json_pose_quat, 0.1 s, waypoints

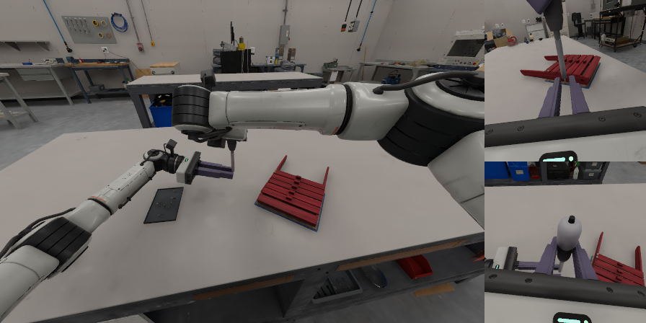R 611 49 222, 81 -14 -57, -17 -99 0, 30. L 600 62 87, 1 -98 -19, -100 -1 0, 17. Base. Camera 158 3 448, 82 3 -57, 4 -100 0
{"right": {"position": [0.611, 0.049, 0.222], "rotation": [0.040, 0.882, -0.075, 0.464], "gripper": 0.030}, "left": {"position": [0.600, 0.062, 0.087], "rotation": [0.450, 0.547, -0.542, 0.453], "gripper": 0.017}, "base": [0.000, 0.000, 0.000]}

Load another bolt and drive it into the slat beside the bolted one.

{"right": {"position": [0.613, 0.042, 0.239], "rotation": [0.037, 0.882, -0.070, 0.465], "gripper": 0.020}, "left": {"position": [0.597, 0.112, 0.092], "rotation": [0.395, 0.575, -0.590, 0.406]}}
